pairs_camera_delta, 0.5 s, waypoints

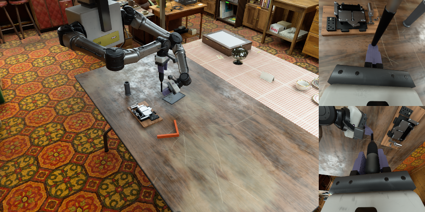R 21 -235 1610, 1 79 61, -49 54 -68, 32. L 33 -90 1735, -83 54 10, -30 -59 75, 0. Base. Camera 1083, -2 -79 -62

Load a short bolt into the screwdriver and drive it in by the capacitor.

R: position x=+1 y=-3 z=+3 rotation rx=-0.6 ry=-17.7 rz=-13.9 grip=-32 | L: position x=+0 y=+0 z=+0 rotation rx=+0.0 ry=-0.1 rz=+0.1 | base forward=+0 left=+0 turn_left=+0.0
